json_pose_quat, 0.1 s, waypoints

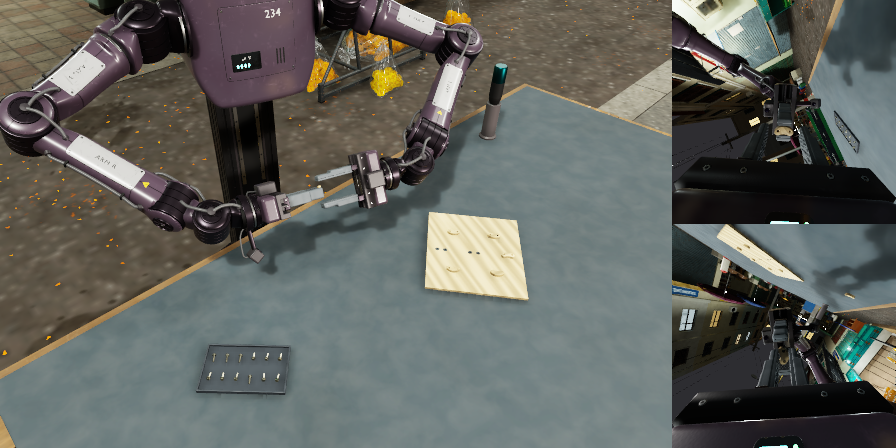R 446 -10 156, 0 100 -1, -86 -1 -50, 13. L 447 10 157, 0 -100 0, 52 0 -86, 44. Base. Camera 1227 -329 772, -70 33 -64, 43 90 -1
{"right": {"position": [0.446, -0.010, 0.156], "rotation": [0.611, -0.615, 0.352, 0.353], "gripper": 0.013}, "left": {"position": [0.447, 0.010, 0.157], "rotation": [0.190, 0.191, 0.680, -0.682], "gripper": 0.044}, "base": [0.000, 0.000, 0.000]}

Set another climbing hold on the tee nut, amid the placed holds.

{"right": {"gripper": 0.011}, "left": {"rotation": [0.189, 0.190, 0.679, -0.683], "gripper": 0.041}, "base": [0.000, 0.000, -0.001]}
